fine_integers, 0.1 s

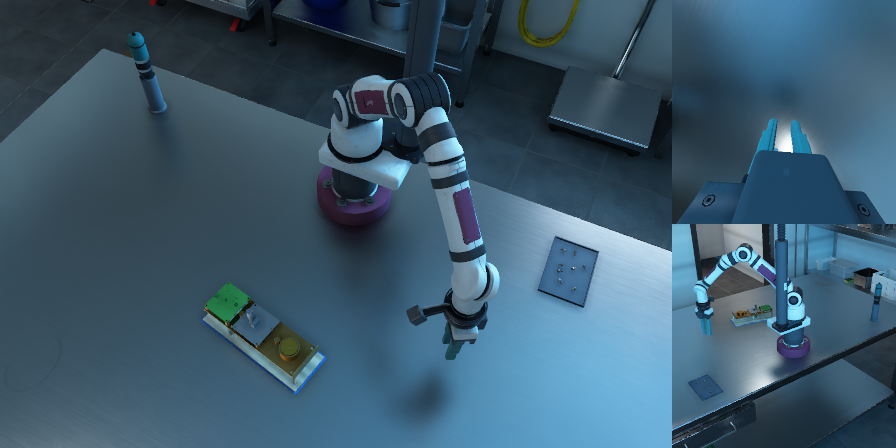R 294 329 75, 0 -1 -100, 87 50 0, 20. Camera 804 348 1128, -52 -25 -82, -44 90 0
29368,32943,7545,15666,27163,-96,1991

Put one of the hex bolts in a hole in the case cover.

25401,36829,7039,14327,27954,5,1991
